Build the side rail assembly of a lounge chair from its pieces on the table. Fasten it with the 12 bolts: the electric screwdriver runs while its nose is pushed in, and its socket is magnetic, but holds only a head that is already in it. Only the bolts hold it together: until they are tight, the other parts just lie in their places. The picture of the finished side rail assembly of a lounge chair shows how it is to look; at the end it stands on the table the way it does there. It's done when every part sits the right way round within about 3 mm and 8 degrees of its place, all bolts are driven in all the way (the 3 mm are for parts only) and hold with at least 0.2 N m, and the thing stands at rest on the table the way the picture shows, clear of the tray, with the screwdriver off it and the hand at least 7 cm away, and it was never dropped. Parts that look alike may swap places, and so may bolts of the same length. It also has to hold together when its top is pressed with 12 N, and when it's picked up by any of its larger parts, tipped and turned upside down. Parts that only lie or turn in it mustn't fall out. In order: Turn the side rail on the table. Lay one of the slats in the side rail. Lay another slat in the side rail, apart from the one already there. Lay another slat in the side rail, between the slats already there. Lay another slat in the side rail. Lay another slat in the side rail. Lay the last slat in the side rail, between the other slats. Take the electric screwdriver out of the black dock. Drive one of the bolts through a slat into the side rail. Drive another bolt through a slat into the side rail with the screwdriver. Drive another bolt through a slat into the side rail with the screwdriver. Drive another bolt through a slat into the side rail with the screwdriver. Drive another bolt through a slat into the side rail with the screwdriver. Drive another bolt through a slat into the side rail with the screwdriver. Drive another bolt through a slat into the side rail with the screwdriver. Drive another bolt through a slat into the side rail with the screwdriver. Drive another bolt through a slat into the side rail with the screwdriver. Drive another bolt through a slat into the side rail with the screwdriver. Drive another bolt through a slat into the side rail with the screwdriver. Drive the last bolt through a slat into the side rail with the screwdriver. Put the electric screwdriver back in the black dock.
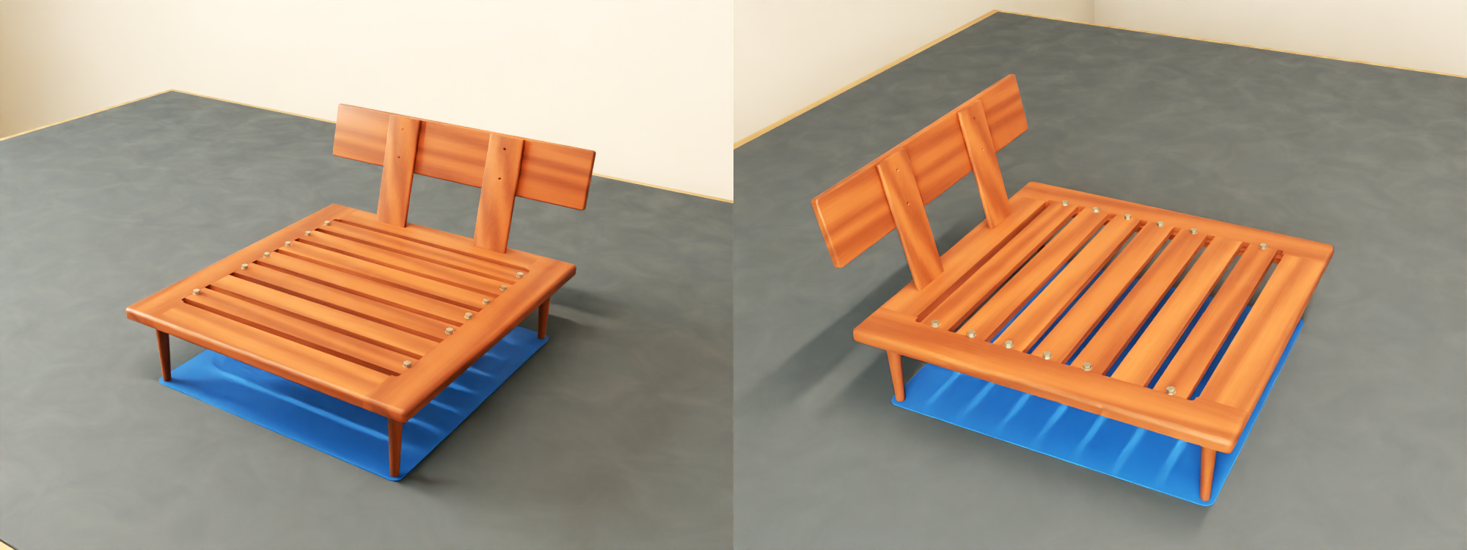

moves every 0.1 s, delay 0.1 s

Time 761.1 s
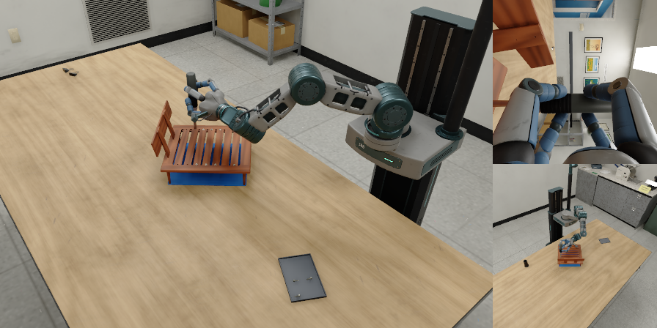C537 R450688602433499575553429546041t500469656i532500655m500530655r471500655e539647538

R499500498t498527487i473488487m488473486r539490475
R501500497t498527487i473488487m488473486r539490475
R502500500t498527487i473488487m488473486r539490475
Rt498527487i473488487m488473486r539490475
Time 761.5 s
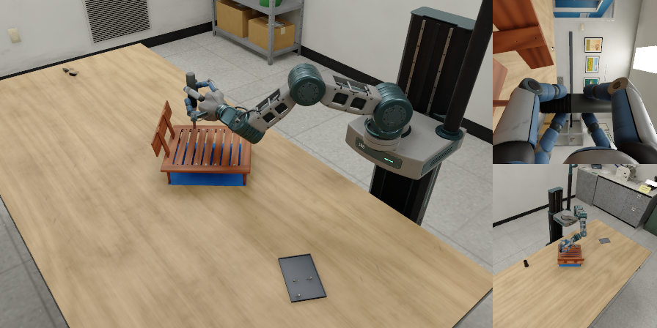C537 R450688602433499575554429546041t500469656i532500655m500530655r471500656e539647538

R500501501t498527487i473488487m488473486r539490476
Rt498527487i473488487m488473486r539490476
Rt498527487i473488487m488473486r539490475
Rt498527487i473488487m488473486r539490475
R500500500t498527487i473488487m488473486r539490475
Rt498527487i473488487m488473486r539490476
Rt498527487i473488487m488473486r539490476
